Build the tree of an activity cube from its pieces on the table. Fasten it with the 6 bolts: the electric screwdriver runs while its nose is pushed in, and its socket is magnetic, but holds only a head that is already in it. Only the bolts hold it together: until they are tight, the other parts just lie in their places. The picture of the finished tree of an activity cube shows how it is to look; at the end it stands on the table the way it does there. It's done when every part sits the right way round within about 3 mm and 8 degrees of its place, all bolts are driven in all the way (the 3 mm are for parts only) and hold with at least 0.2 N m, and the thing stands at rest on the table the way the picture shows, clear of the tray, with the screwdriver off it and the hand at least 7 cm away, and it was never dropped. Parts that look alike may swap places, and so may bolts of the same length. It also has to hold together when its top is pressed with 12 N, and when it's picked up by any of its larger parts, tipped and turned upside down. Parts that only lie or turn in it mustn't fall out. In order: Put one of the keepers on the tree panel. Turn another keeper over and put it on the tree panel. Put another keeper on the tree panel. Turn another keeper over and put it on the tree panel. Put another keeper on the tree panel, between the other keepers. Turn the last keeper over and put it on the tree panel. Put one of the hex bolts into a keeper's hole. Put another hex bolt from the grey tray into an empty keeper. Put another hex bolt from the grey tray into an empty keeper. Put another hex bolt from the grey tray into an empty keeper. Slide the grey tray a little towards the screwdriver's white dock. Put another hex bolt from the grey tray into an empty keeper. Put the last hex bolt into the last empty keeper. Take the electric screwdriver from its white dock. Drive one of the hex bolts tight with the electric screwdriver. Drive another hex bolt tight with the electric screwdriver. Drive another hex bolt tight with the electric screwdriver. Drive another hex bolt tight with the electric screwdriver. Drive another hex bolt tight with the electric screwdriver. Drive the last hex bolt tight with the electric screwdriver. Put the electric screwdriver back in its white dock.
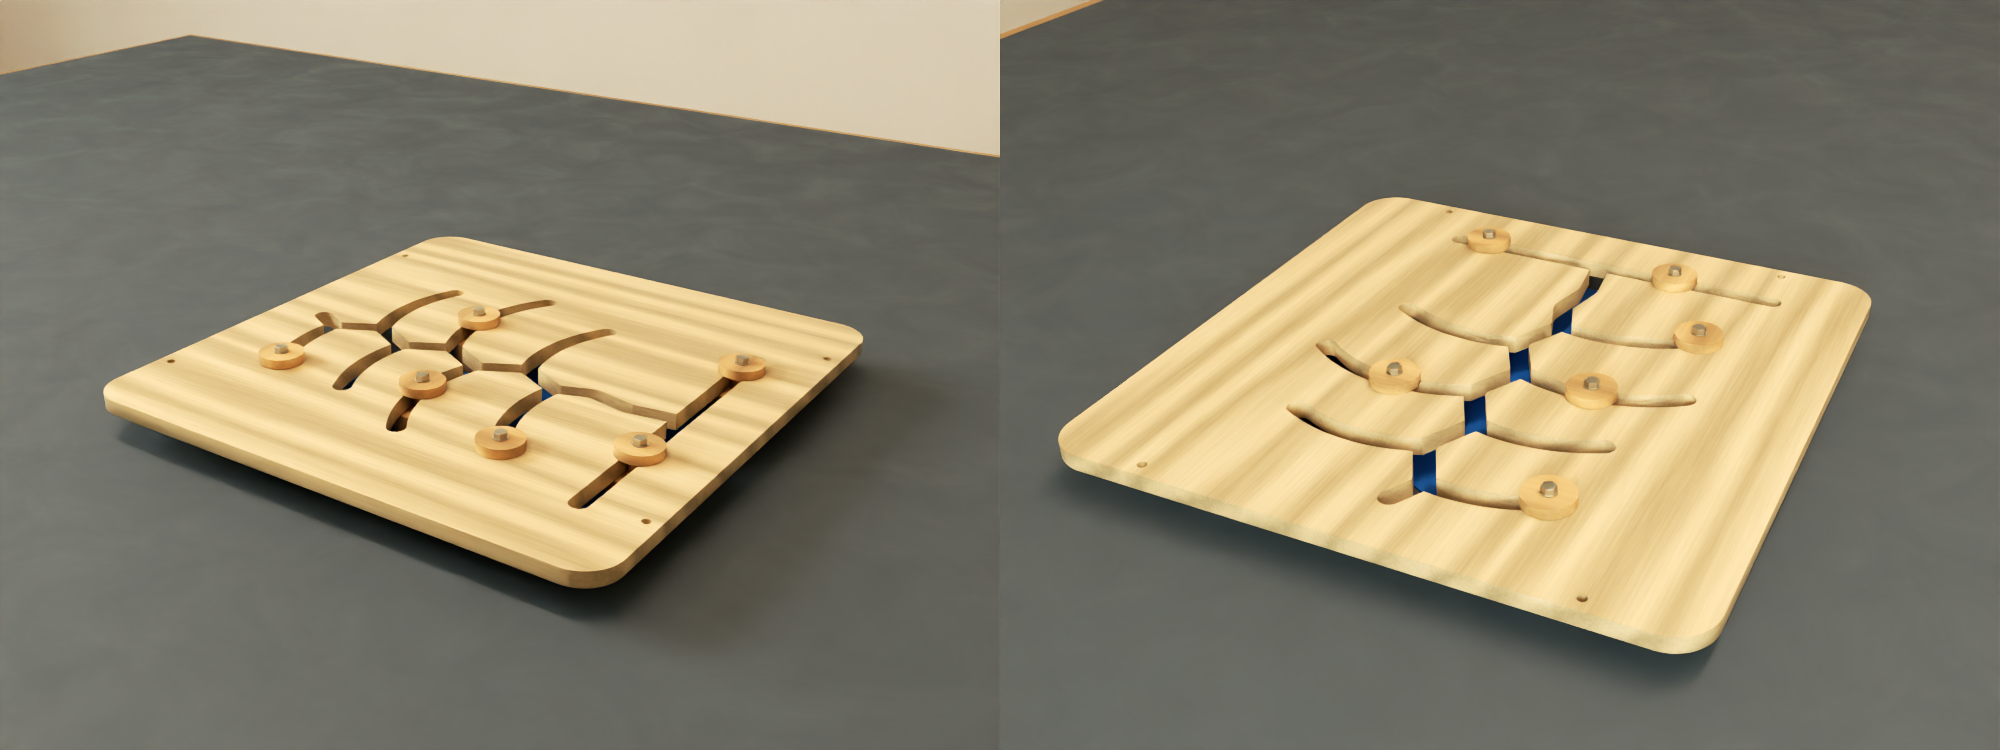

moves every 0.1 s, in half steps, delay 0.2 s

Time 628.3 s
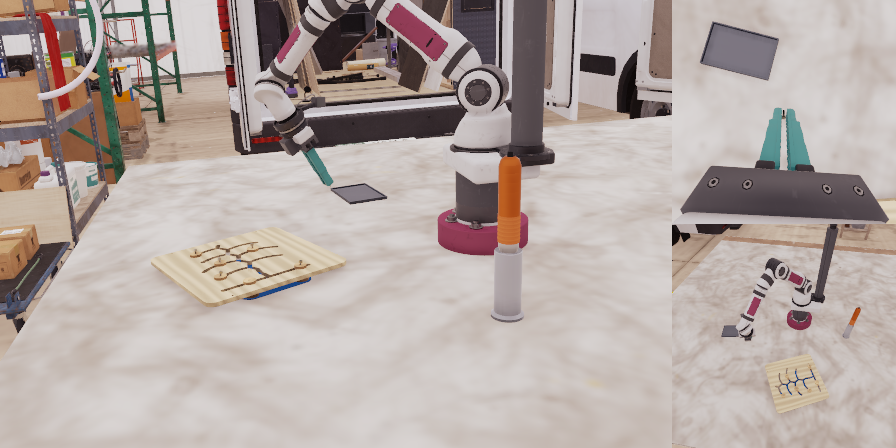C518 R489592604538590521549500413006

R467490394482488524500
R468492395481488523500
R468494395481486523500
R470494393479486522500
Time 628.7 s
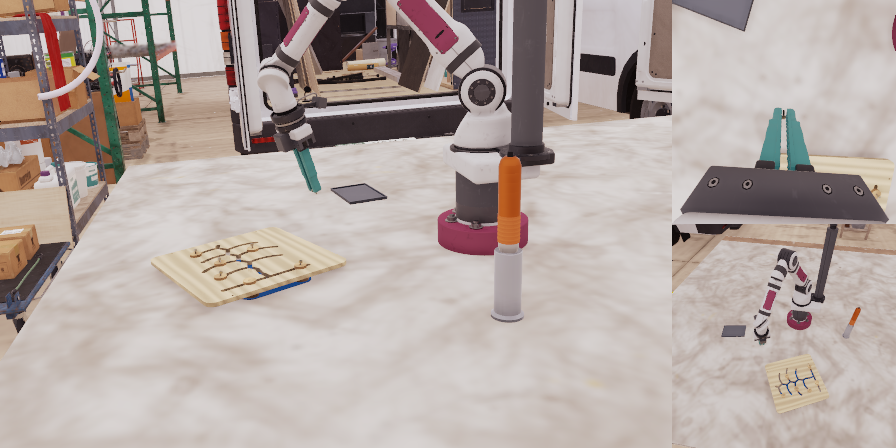C518 R483590582520597513557499418006

R471494392479486522500
R467496391479486522500
R465498389476486522500
R468500389476486522500
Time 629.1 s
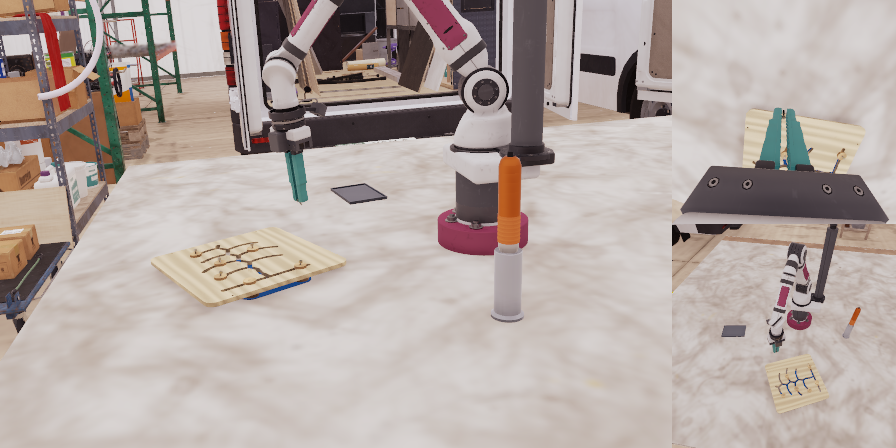C518 R476589558503600502566499425006

R469502388476486522500
R468506389476486519500
R467508391476486519500
R465510392476486519500
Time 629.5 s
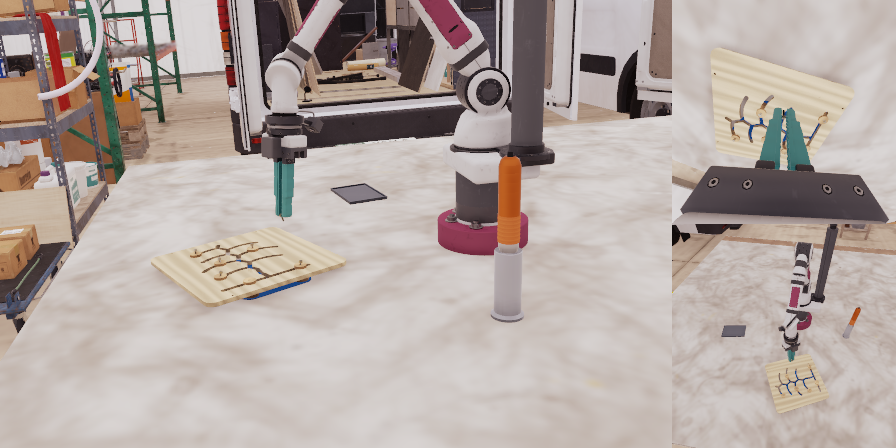C518 R470589535489598486573498432006

R467512402477486518500
R470514412479488516500
R477518425481490513500
R481520442485492511500
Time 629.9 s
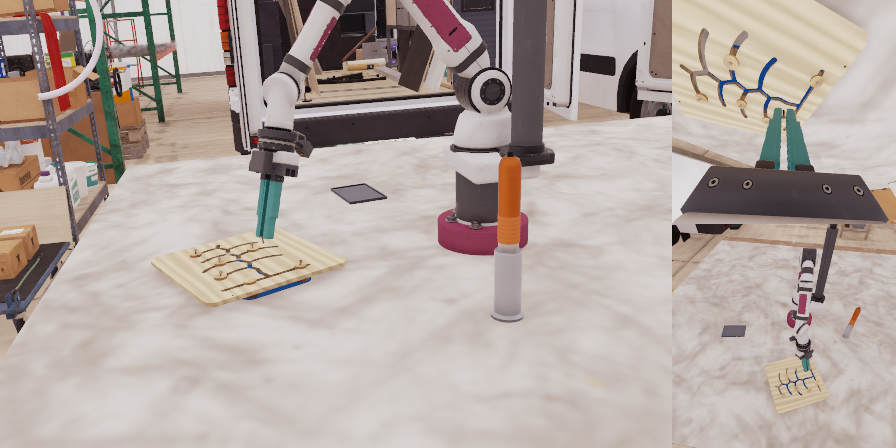C518 R463592514479593470580498440006

R484520457488494508500
R489520470490496505500
R493518481495496503500
R495514490
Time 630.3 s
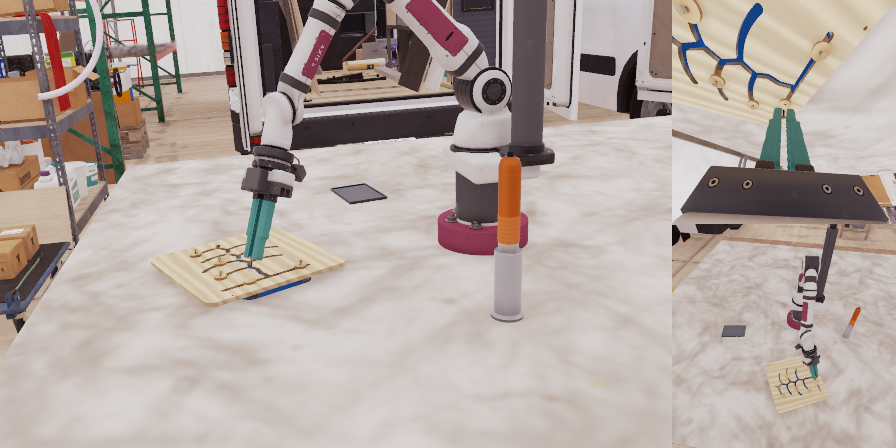C518 R460597504476589461582498443006

R497508497
R498504499499500502500
hold
hold
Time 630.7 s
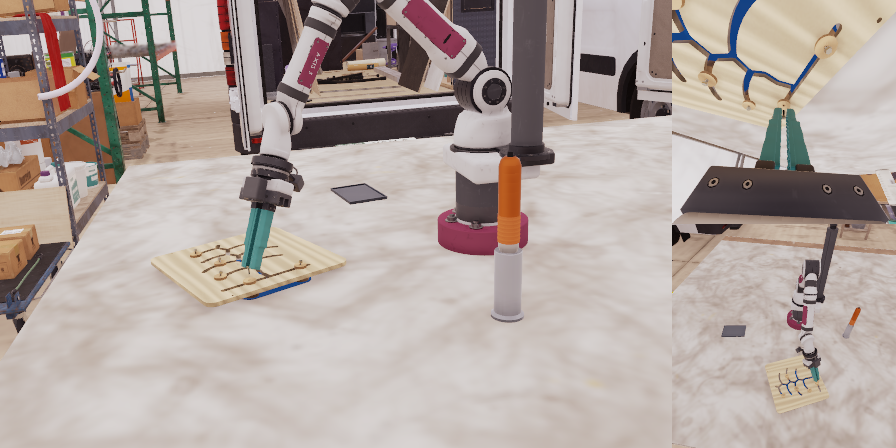C518 R460599503475588460583498444006

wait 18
R500502500
R499506502
R499508502
R500506500
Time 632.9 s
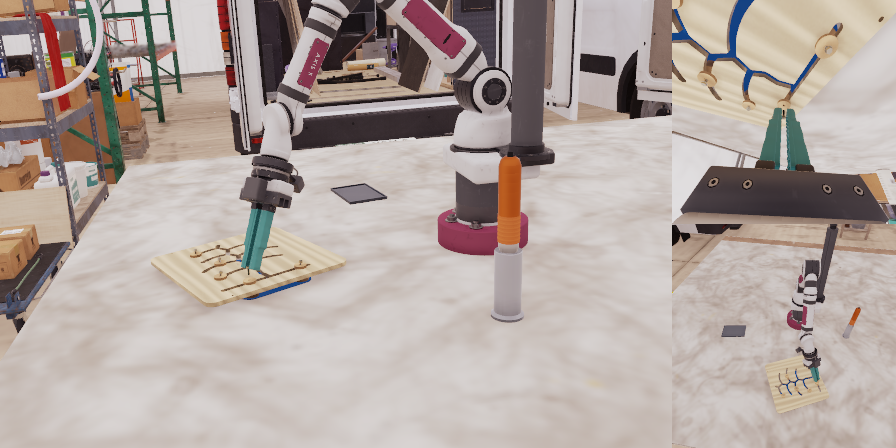C518 R460600503475588460583498444006

R500506500
R500506500
R500506500
R500508500
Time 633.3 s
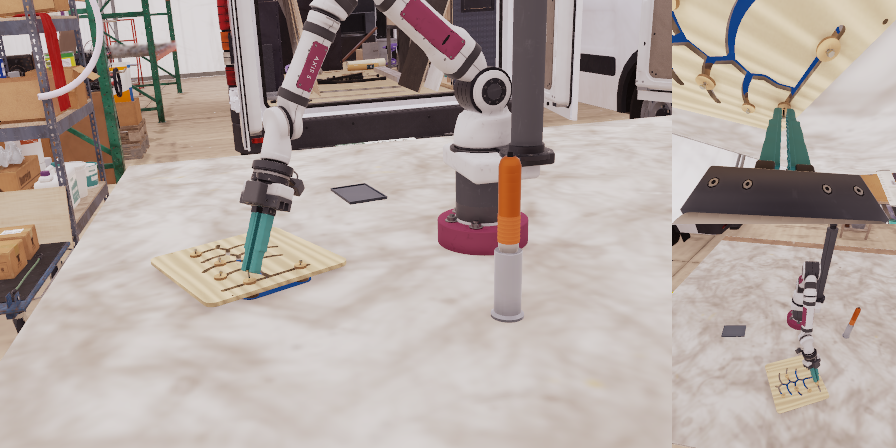C518 R460601503475588460583498444006

R502508501
R499506502
R499506502
R500506500
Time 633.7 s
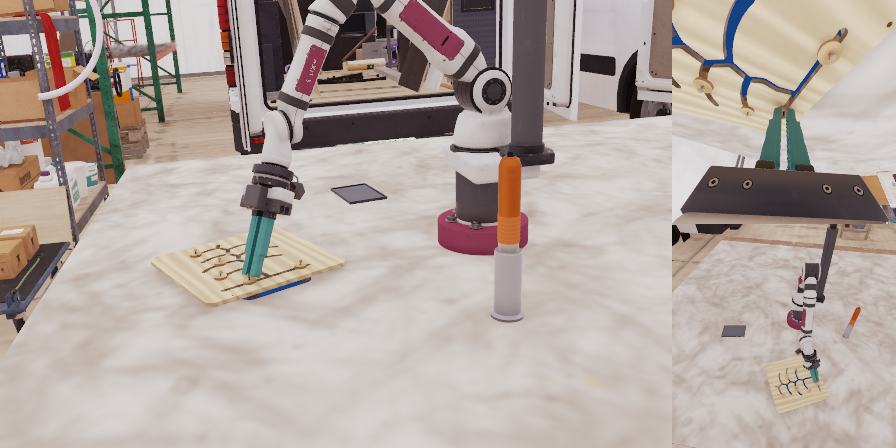C518 R460603503475588460583498444006

R500500500
hold
hold
hold
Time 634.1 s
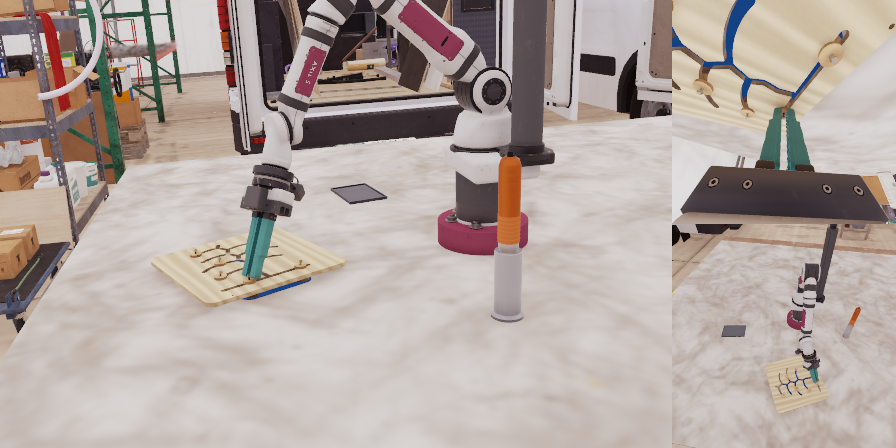C518 R460603503475588460583498444006

hold
hold
hold
hold
hold
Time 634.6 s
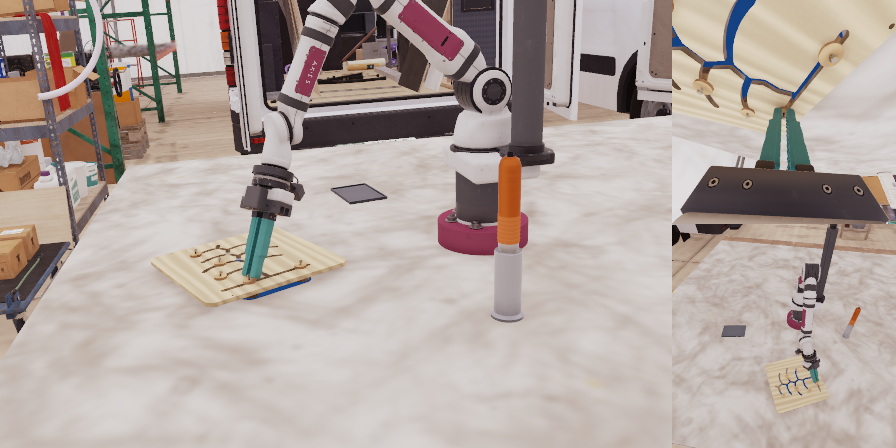C518 R460603503475588460583498444006

hold
hold
hold
hold
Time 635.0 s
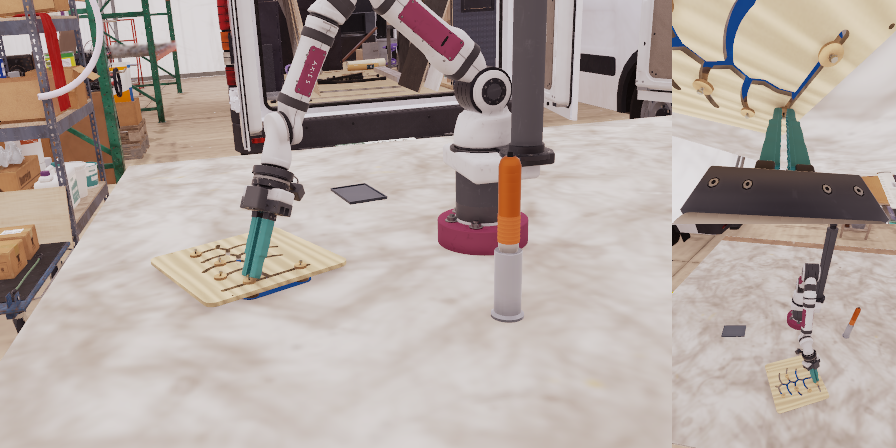C518 R460603503475588460583498444006

hold
hold
hold
hold
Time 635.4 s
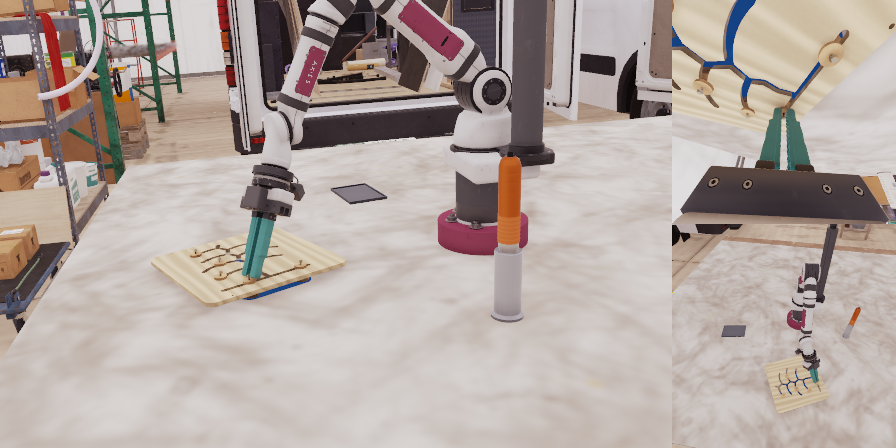C518 R460603503475588460583498444006

hold
hold
hold
hold
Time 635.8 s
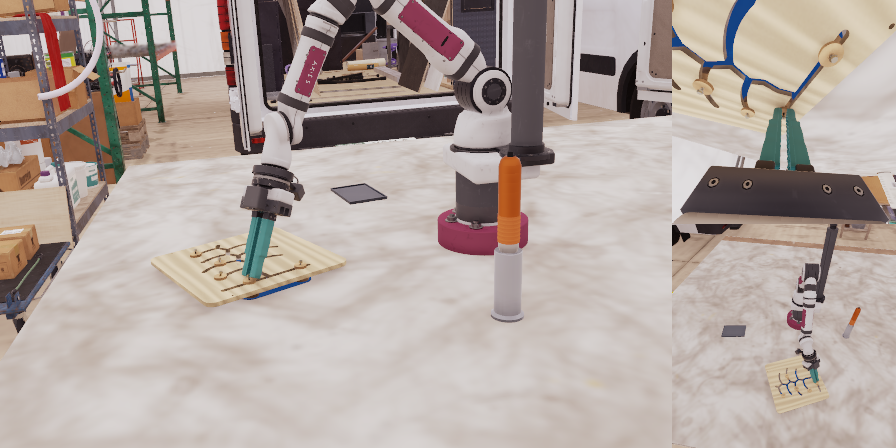C518 R460603503475588460583498444006

hold
hold
hold
hold
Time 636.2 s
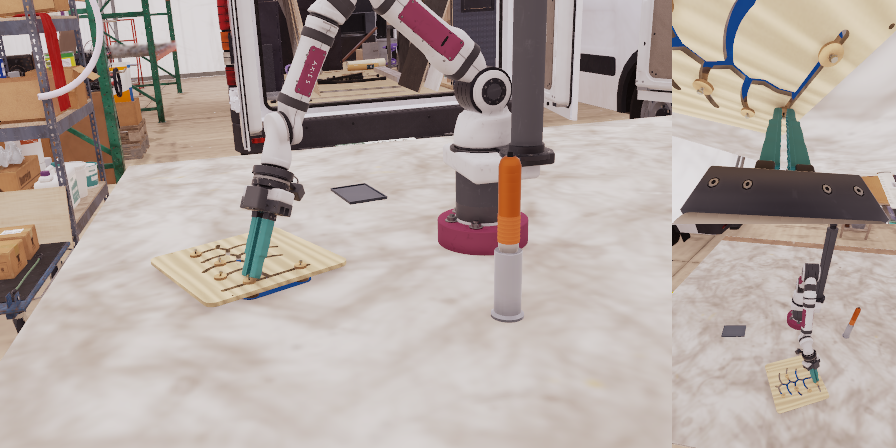C518 R460603503475588460583498444006

hold
hold
hold
hold
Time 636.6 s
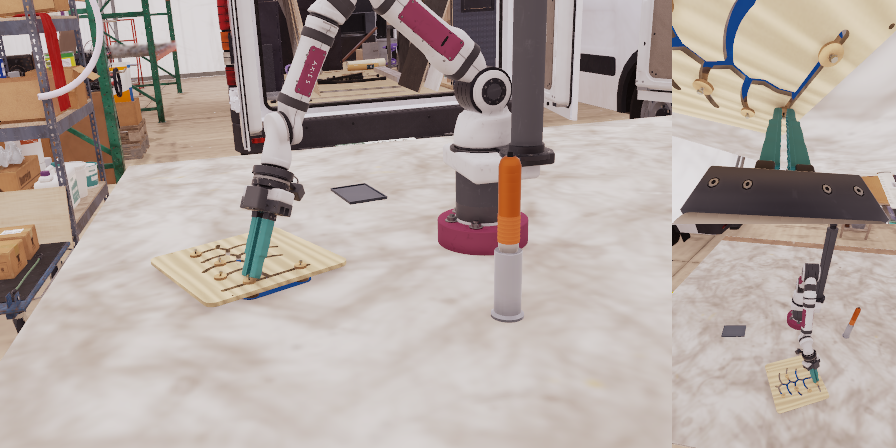C518 R460603503475588460583498444006

hold
hold
hold
hold
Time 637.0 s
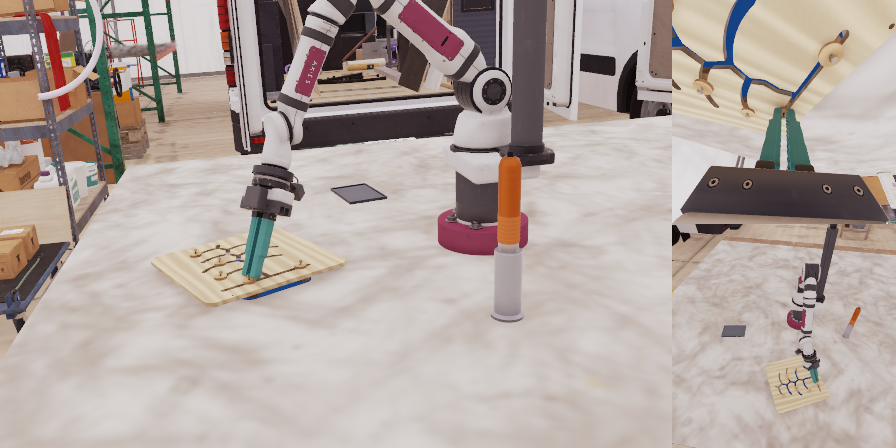C518 R460603503475588460583498444006

hold
hold
hold
hold
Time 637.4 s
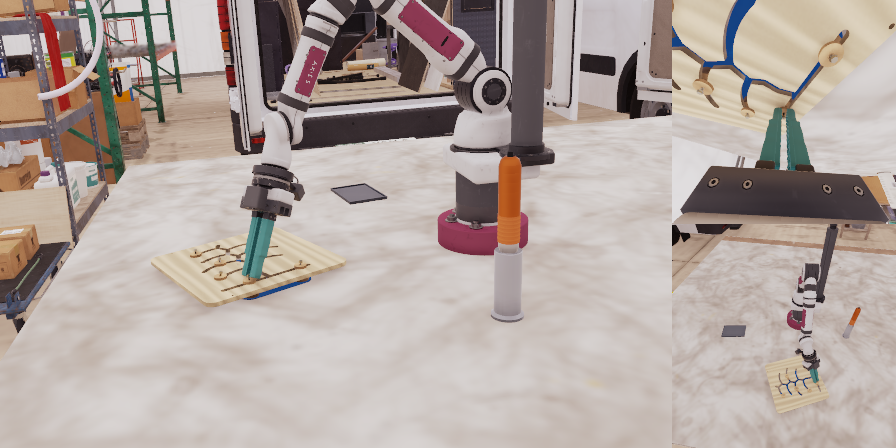C518 R460603503475588460583498444006

hold
hold
hold
hold
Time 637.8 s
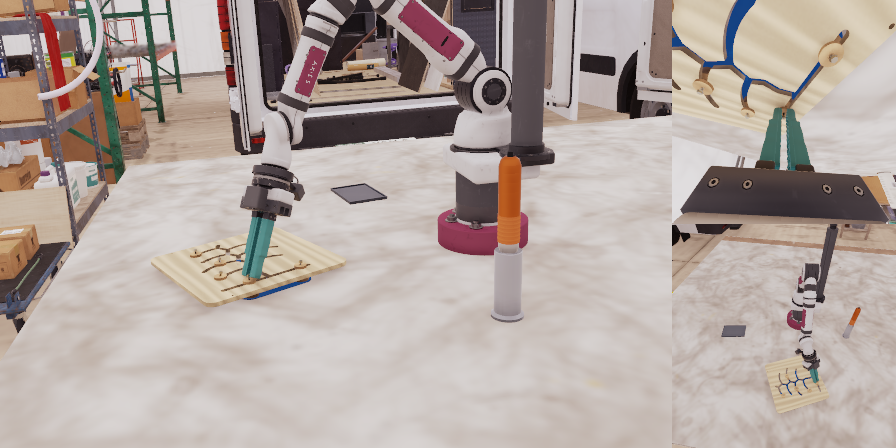C518 R460603503475588460583498444006

hold
hold
hold
hold
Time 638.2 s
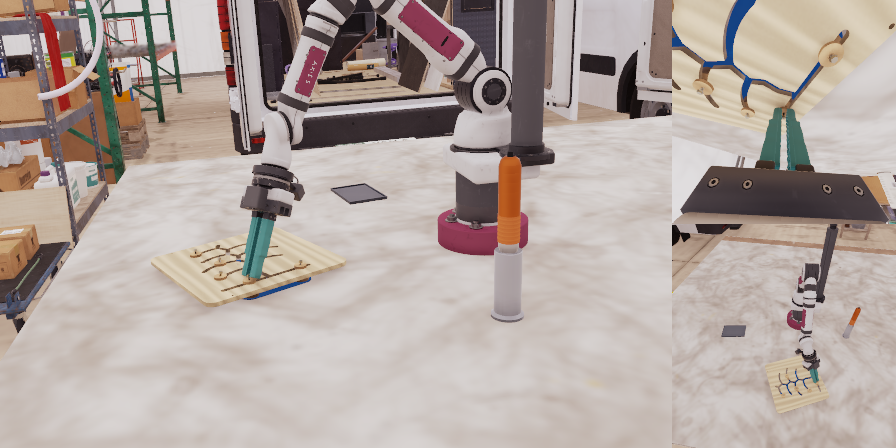C518 R460603503475588460583498444006

hold
hold
hold
hold
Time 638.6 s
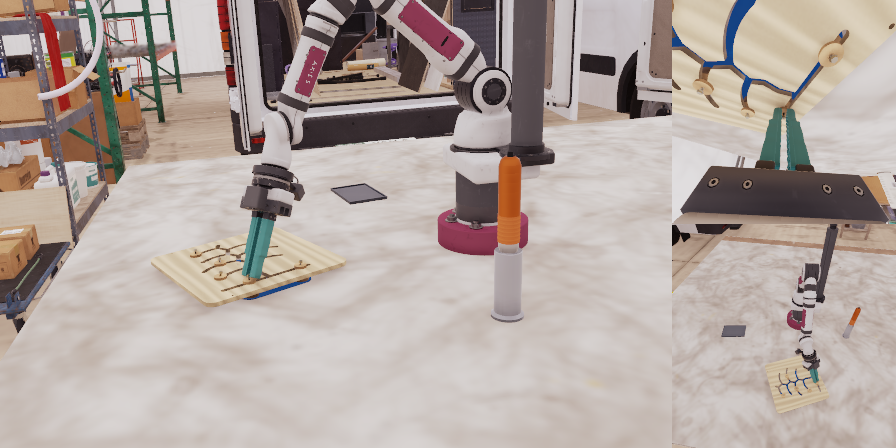C518 R460603503475588460583498444006

hold
hold
hold
hold
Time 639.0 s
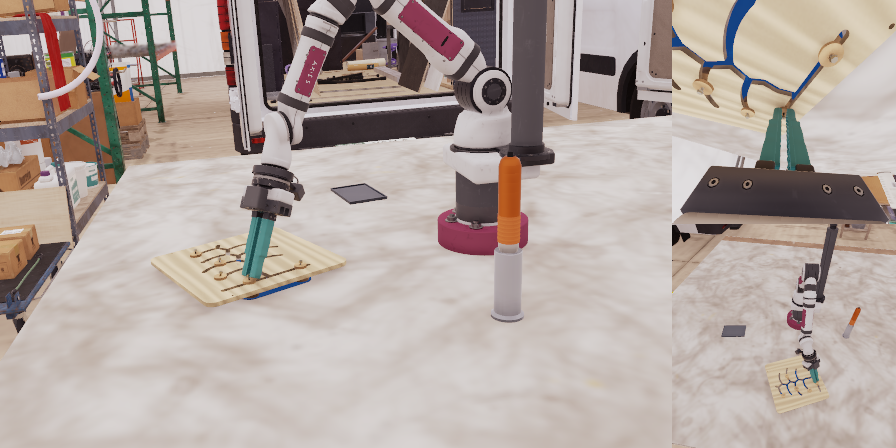C518 R460603503475588460583498444006

hold
hold
hold
hold
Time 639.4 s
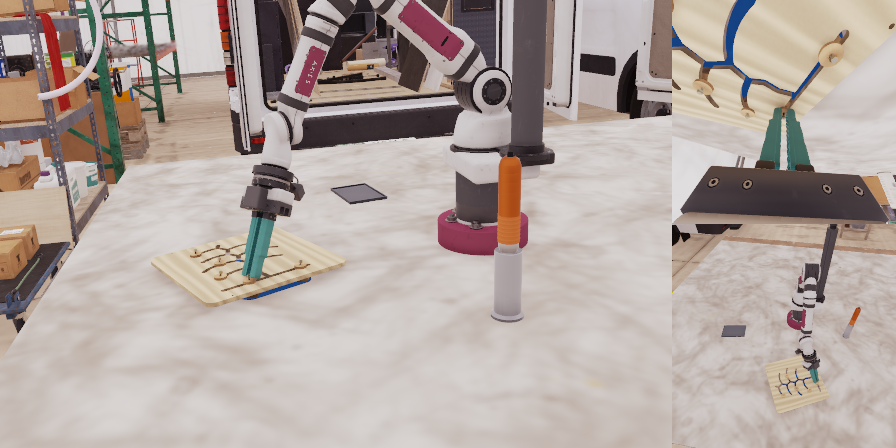C518 R460603503475588460583498444006

hold
hold
hold
hold
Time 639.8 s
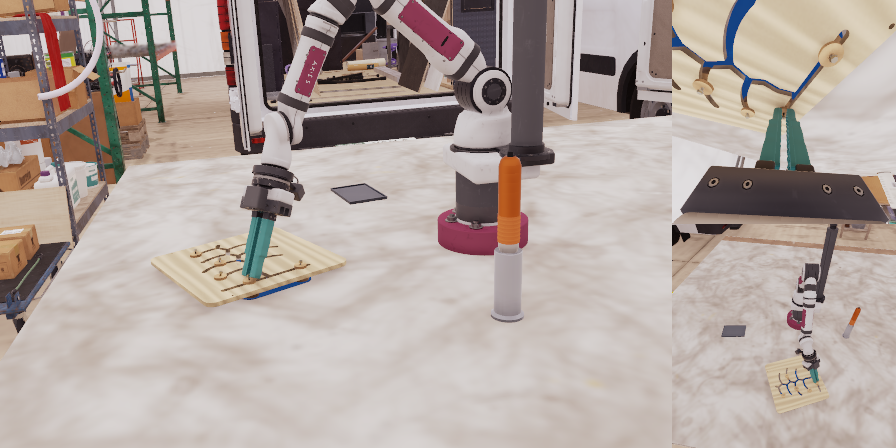C518 R460603503475588460583498444006

hold
hold
R500500500500500500507
hold
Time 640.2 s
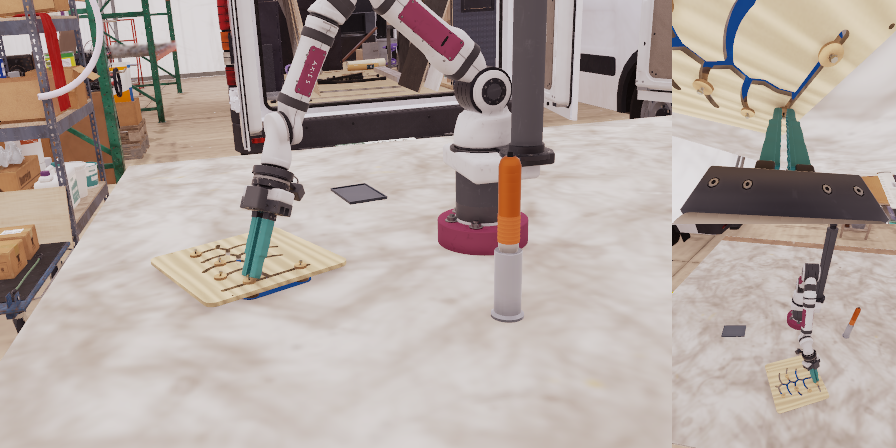C518 R460603503475588460583498444006

hold
hold
R500496500
R501488498
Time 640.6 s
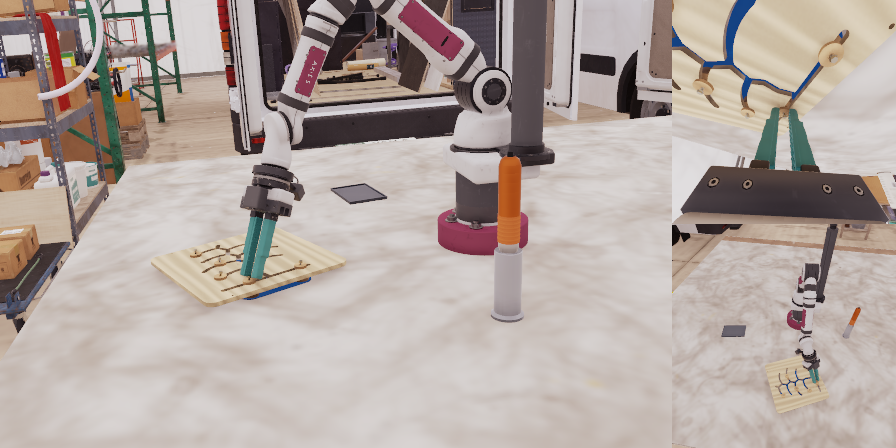C518 R460603503475588460583498444013

R508478496500498500500
R518468494500496500500
R531460492500492497500
R546452489500488497500
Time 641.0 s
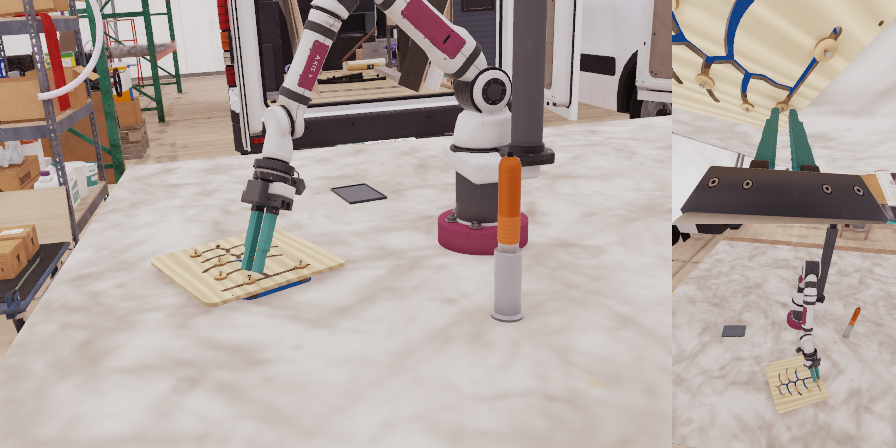C518 R462598503475588460584498445013

R558446486501484498540
R572442482501480498540
R582442480501478498540
R585444480501478498538
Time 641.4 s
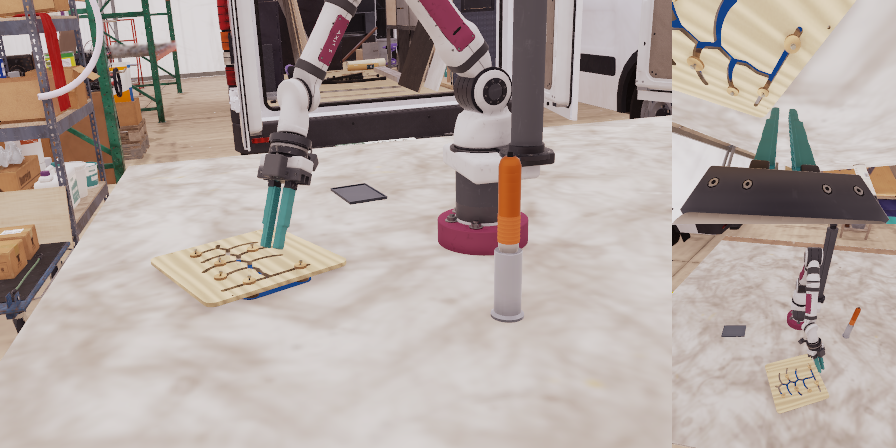C518 R474587500480589458589498455022

R586448478500476497500
R589452475500476497500
R590454477500476497500
R589454478501476498500
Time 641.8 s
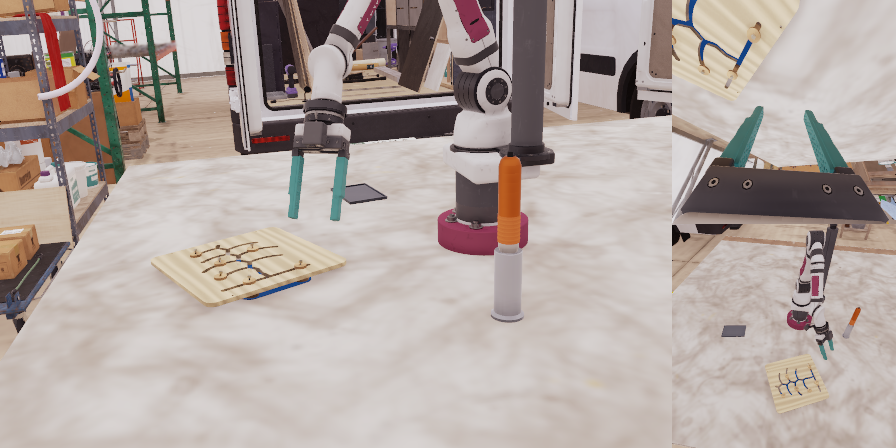C518 R493575495487589456595499469060

R589454478501474498500
R592452478501474496500
R592452478501476496500
R593454479500474497500
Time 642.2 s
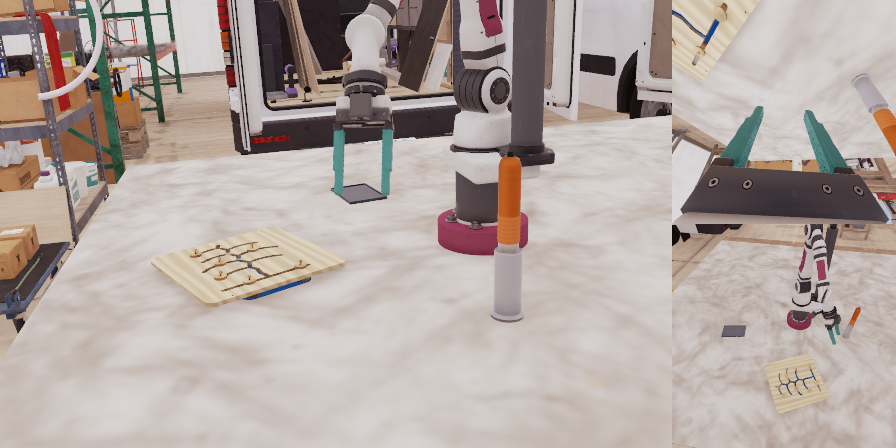C518 R512565491495590456599499487060

R595456478500474497500
R594458475501474496500
R590460474501476496500
R583464479500478497500
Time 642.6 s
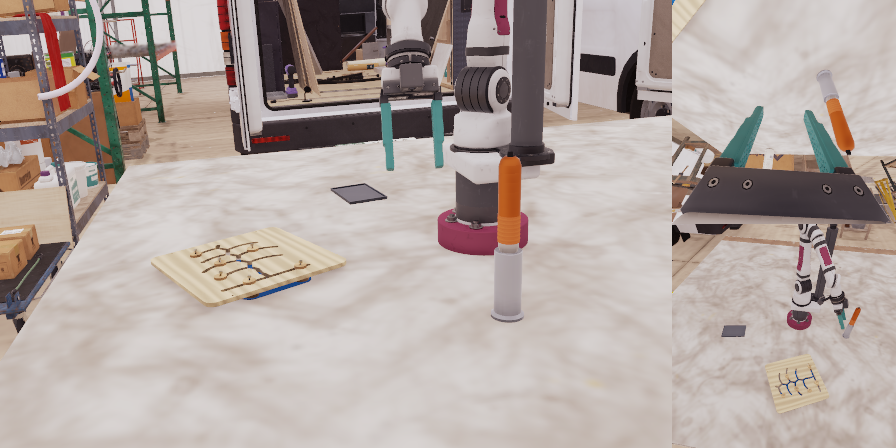C518 R532555486502590457600499504060

R573470485500480497500
R563474485500482497500
R553480487500484497500
R543486489500488497500
